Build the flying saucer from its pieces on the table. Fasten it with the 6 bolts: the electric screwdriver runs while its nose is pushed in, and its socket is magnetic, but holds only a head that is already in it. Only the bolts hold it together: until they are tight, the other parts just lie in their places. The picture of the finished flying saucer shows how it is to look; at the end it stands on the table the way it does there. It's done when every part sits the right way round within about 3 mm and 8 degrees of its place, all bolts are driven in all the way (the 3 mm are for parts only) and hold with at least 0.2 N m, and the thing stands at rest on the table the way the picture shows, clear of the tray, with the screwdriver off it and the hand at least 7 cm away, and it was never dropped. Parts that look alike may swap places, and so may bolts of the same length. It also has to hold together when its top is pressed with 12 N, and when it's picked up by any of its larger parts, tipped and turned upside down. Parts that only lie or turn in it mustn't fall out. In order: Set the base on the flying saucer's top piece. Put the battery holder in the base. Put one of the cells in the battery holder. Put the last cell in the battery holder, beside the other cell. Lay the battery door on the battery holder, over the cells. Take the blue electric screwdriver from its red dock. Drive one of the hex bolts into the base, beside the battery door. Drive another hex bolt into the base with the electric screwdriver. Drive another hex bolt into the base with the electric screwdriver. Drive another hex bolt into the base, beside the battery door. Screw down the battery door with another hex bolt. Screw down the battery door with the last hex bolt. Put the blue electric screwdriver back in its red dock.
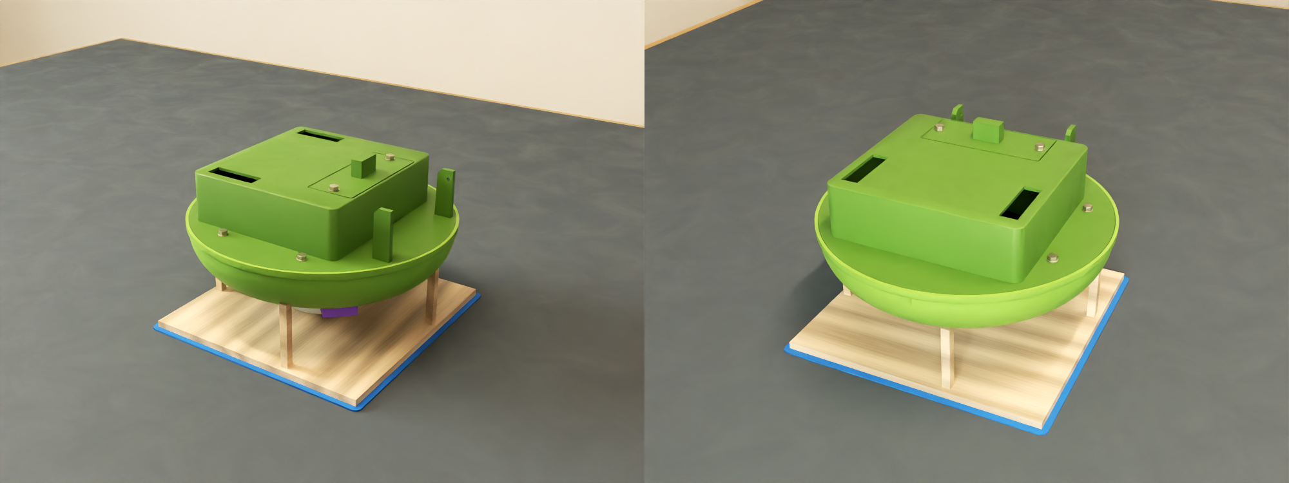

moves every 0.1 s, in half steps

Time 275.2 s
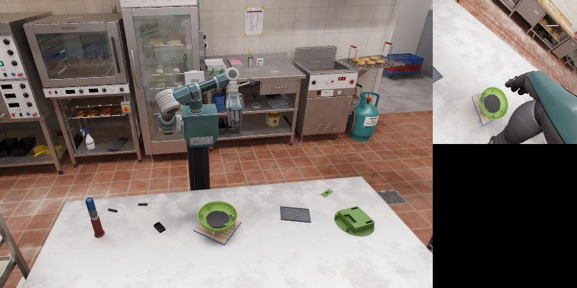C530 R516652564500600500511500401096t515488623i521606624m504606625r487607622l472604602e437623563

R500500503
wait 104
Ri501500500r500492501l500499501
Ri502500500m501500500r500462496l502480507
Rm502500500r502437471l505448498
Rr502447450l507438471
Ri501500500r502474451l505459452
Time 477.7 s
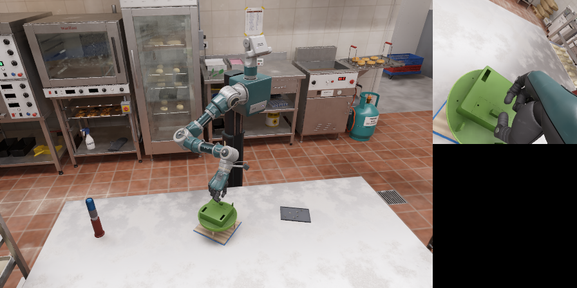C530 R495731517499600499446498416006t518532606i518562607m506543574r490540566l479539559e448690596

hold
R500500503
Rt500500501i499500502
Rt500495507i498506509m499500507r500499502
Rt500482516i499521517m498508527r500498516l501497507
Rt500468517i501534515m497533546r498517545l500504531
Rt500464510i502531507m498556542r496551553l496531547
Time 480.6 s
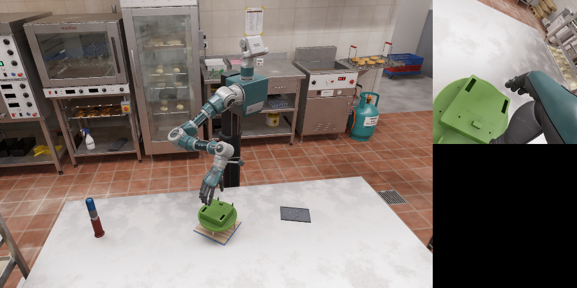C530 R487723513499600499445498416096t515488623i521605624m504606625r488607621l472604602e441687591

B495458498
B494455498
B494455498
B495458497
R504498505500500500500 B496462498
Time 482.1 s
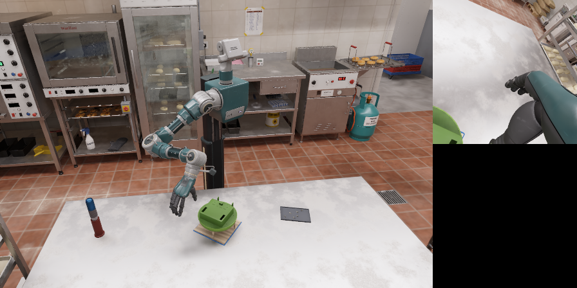C530 R457723497499600499444499417096t515488623i521605624m504606625r488607621l472604602e411687575

hold
hold
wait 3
R491498502504500507500
R481498502509498514500
R466498500513496523500
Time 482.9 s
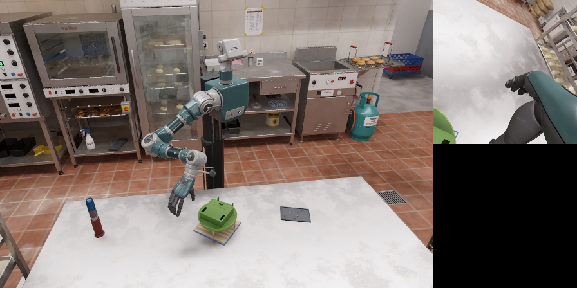C530 R454723498493600503445499416096t515488623i521605624m504606625r488606621l472604602e411686574

R450498500519494529500
R436498498520494530500
R428500500520496530500
R420502501520496533500
R416502502520494533500e483456496
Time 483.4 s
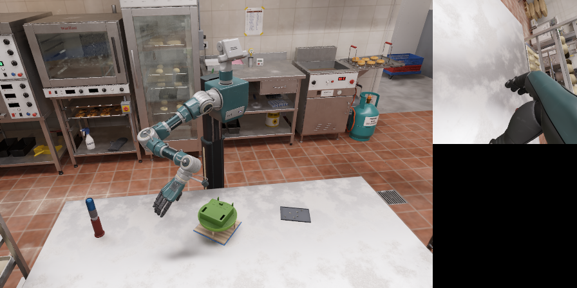C530 R435723497465592519450499414096t515488623i521605624m504606625r488606621l472604602e407676571

R410504501520494533500
R406506500518494532500
R406508500518496532500
R408510501518494532500
R408510501520494533500
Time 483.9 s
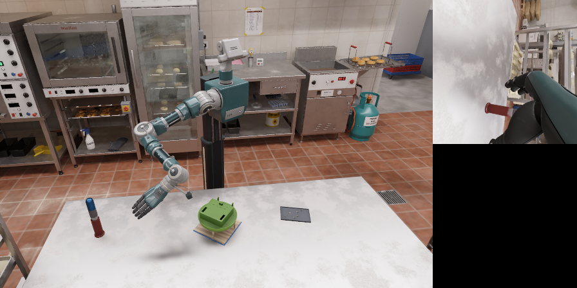C530 R412725497442576531454501411096t515488623i521605624m504606625r488607621l472604602e404668571

R406510502520494533500e497470490
R405510501518496532500
R406512502518494532500
R409514503518494532500
R412518503520494533500
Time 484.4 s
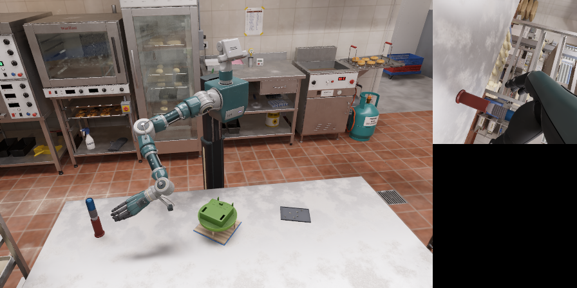C530 R384728497421547539457504410096t515488623i521605624m504606625r488607621l472604602e404662568

R414520503518494532500
R419522502520494530500
R426528504520494530500
R435534507518494532500
R453534505516494529500
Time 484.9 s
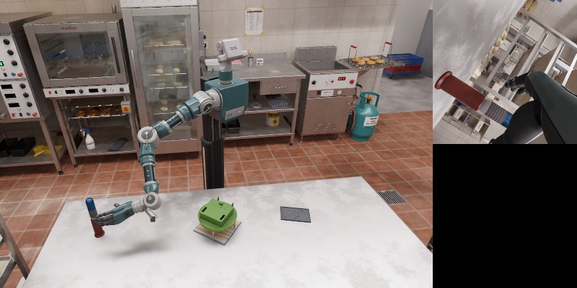C530 R364734498410515542459509409096t515488623i521605624m504606625r488607621l472604602e408673567

R470528504512494521500
R487516503507496512500
R497506503
hold
hold
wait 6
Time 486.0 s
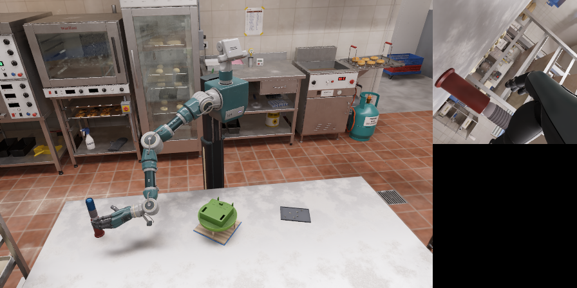C530 R361737497409507540461510409096t515488623i521605624m504606625r488607621l472604602e411679567

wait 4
R494498505
R479496509
R460494517
R439492524
R429490527
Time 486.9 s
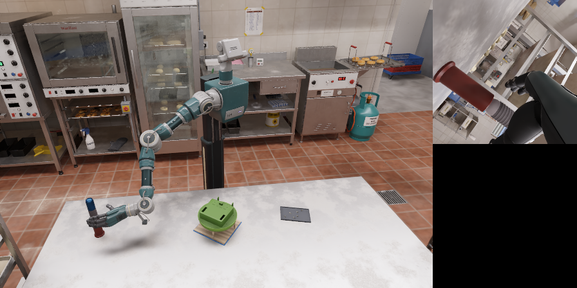C530 R353736500409507540461510409096t515488623i521605624m504606625r488607621l472604602e409677568

R430492529
R440496528
R452500527
R464500522
R473498517
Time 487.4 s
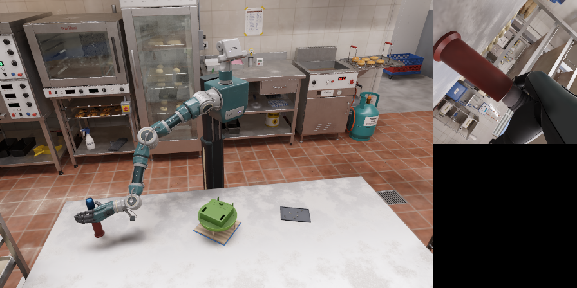C530 R338736506409507540461510409096t515488623i521605624m504606625r488607621l472604602e406674571

R483500511
R492498506
hold
hold
hold
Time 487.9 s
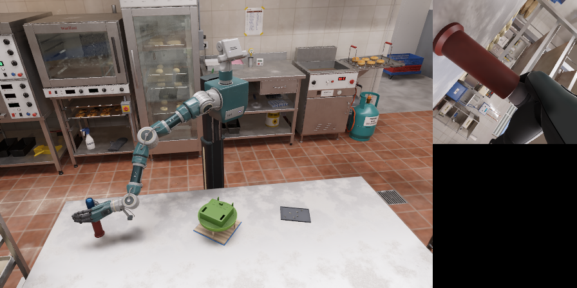C530 R335736507409507540461510409096t515488623i521605624m504606625r488607621l472604602e406674571

Rt500501501i500498501
Rt504509503i501474503m500488501r500496501
Rt512536503i500442486m500459492r500472500l501487506
Rt516558492i499438455m501439464r501435475l504453503
Rt514561482i499466441m501449444r502437448l507434477
Rt507540481i500495455m501476454r502463443l505450450
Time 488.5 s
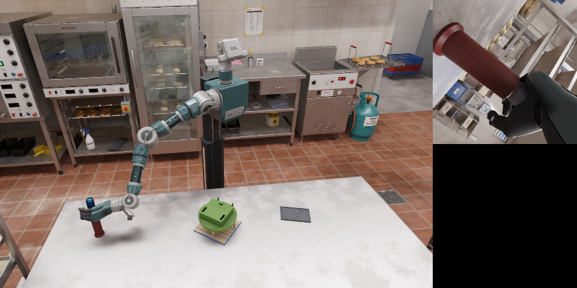C530 R335736507409507540461510409000t531542619i520537584m505544591r489543598l477556604e406674571

Rt502520486i500505480m500496474r500493463l501480452
Rt501512489i500505487m500501486r500502483l500499476
Rt501508493i501507489m500502487r500505485l500504484
Rt500506495i501508488m500503486r500507487l501504484
R503490500503498495500t500500499i501509487m500504486r500507484l501505482
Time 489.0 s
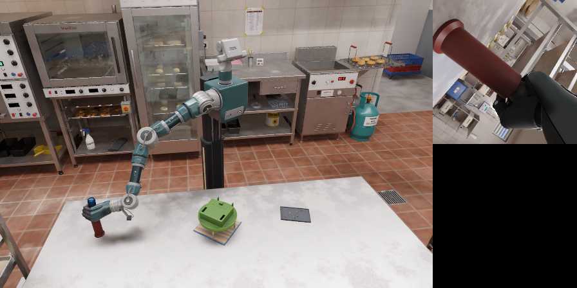C530 R334736507409506541460510409000t535562604i520536572m505537574r490533571l478534570e406674571

R499480496505498488500t500503498m500505486r500508485l501506481
R498460494505498488500t500502499i501510486m500506486r500509483l501507480
R496442495m500507485r499510484
R497428500t499503499m500507484r499511483l500507479e499400462
R503422503m500508484e531370425
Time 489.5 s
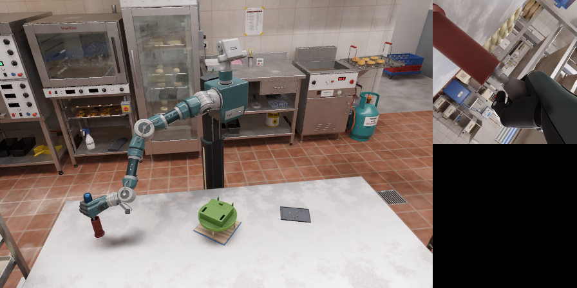C530 R333727506409510540462516409000t535561604i520536571m505537573r491532569l478533569e404658567

R508420504500500497500t499503498i500511486m500508483r499511483l500508479
R505416503499502498500r499511483l500508480
R504426505m500508483r499511483l500508479
R501442504m500508483r499511483
R499464506r499511483l500508478
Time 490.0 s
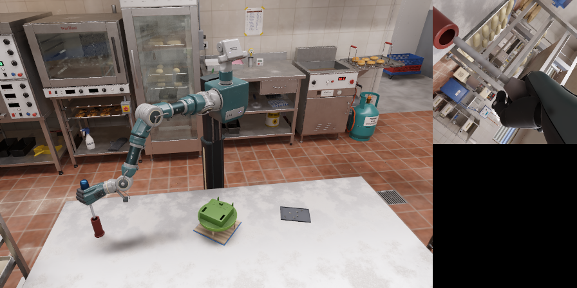C530 R334709506409510540462516409000t535562604i520535570m506536572r491531568l479531568e418632550

Rm500508482r499512483
hold
Rr499512483l500509478
hold
Rm499509482
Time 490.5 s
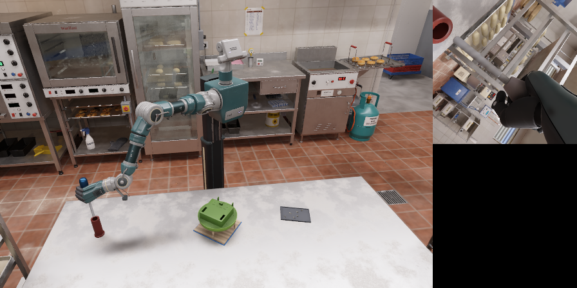C530 R334708506409510540462516409000t535561604i520535570m506535571r491530567l479530567e418630550

Rl500509477
hold
hold
hold
hold
hold
Rl500510479
hold
hold
Ri500512488
Rl501511479
hold
Rm499509481
hold
hold
hold
hold
Rl500510479
hold
hold
hold
Rm500509481l500510479
Rl499510479
hold
hold
hold
hold
hold
Ri501512489l499510480
hold
Rm499509482
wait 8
Rl500510480
hold
hold
hold
hold
Rm500509482
hold
Ri500512489l499510480
hold
hold
hold
hold
hold
hold
hold
Rm499509482
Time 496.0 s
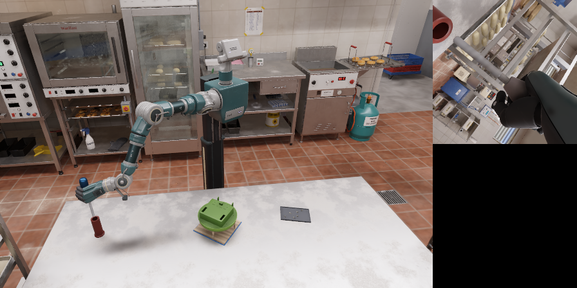C530 R334708506409510540462516409000t535561604i519535570m506535571r491530567l479529566e418631550

Re481510515
Re469514525
Re466516528
Re472516526
Re474516524
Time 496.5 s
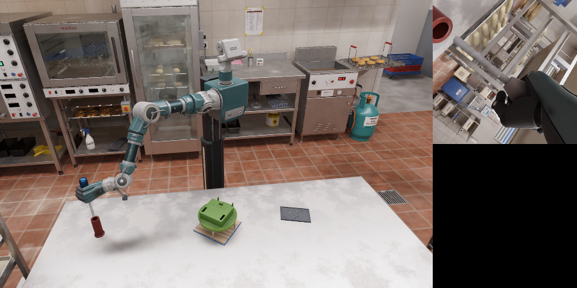C530 R334708506409510540462516409000t535561604i519535570m505535571r491530567l479529566e413631555

Re477518522
Re480516519
Re481518518
hold
Re486518514
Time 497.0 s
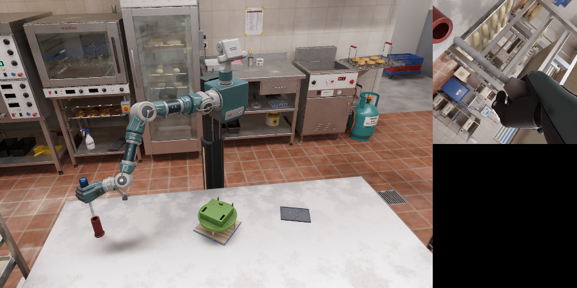C530 R334708506409511540462516409000t535561604i519535570m505535571r491530567l479529565e409633560

hold
Re484518516
hold
Re489520512
hold
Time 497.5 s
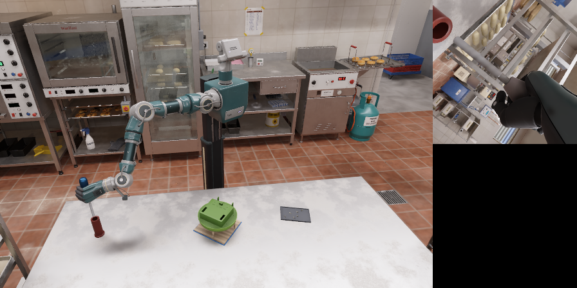C530 R334708506409510540462516409000t535561604i519535570m505535571r491530567l479529565e406635563

Re489516512
Rr498512484
Rm500509482e491518508
hold
Ri501512488e494518508
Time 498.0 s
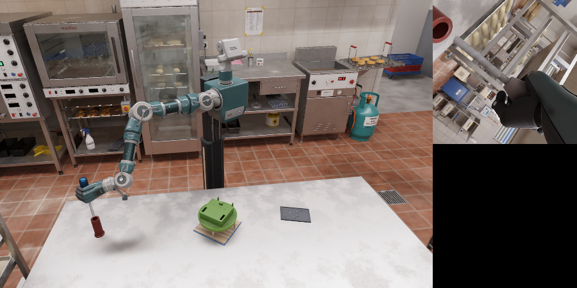C530 R334708506409511540462516409000t535561604i519535570m506535571r491530567l479529565e403637566

hold
Re494516508
hold
Re494518508
Rl500510481
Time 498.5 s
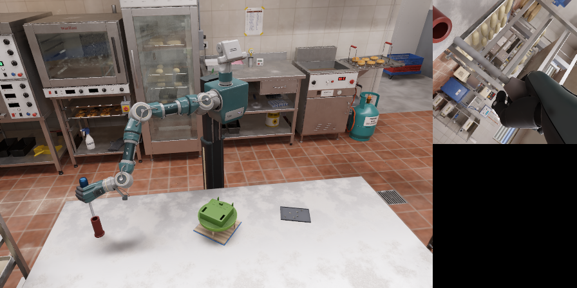C530 R334708506409510540462516409000t535561604i520535570m506535571r491530567l479529565e402640569

Re494518508
Rr499513484
Re494518508
Re494520508
Re494520508
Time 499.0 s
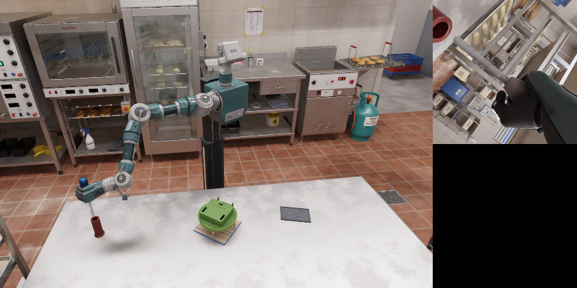C530 R334708506409510540462516409000t535561604i520535570m506535571r491530567l479529566e400643572

Re495520507
Re495520507
Re495522509
Re496520508
Rl499510481
